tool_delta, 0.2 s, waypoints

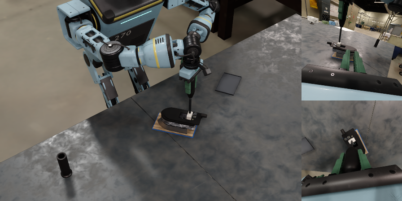R 119 1159 1288, 1 100 -1, -57 0 -82, 35. L 107 1245 1535, -25 3 -97, -97 0 26, 12. Base. Camera 2164, -3 69 72, 100 4 0

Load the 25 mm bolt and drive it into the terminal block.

R500500506500500500465 L500500500500500500500 B500500500
